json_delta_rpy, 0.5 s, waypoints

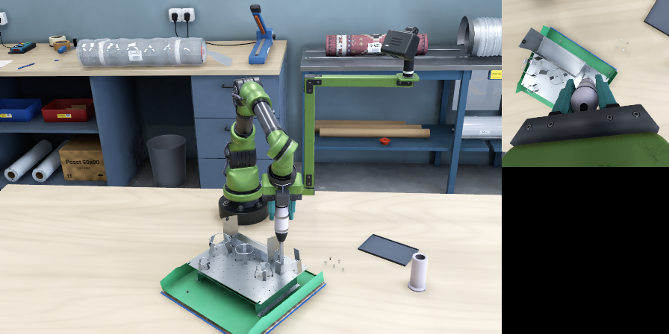R 381 155 224, -32 -5 -95, -11 99 -1, 38. Camera 1553 246 907, -90 -13 -42, -12 99 -4

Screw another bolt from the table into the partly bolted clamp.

{"arm": {"position": {"x": 0.0, "y": 0.0, "z": -2.3}, "rotation": {"roll": 0.1, "pitch": -0.1, "yaw": 0.1}, "grip": 0.30}}
